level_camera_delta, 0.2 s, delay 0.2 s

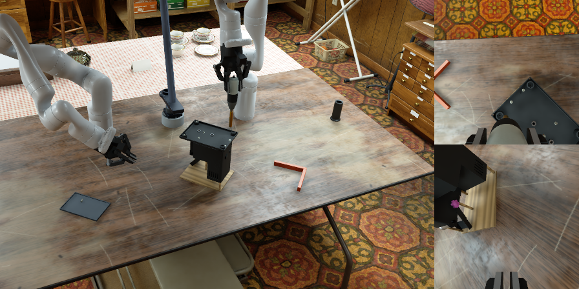R -255 1055 1367, 64 71 27, -34 59 -73, 6. L 96 811 1483, 11 95 -29, -93 0 -37, 36. Camera 1211, 3 58 81, 100 -5 0

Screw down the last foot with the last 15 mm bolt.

R448531481509528533502 L514502504500504500464
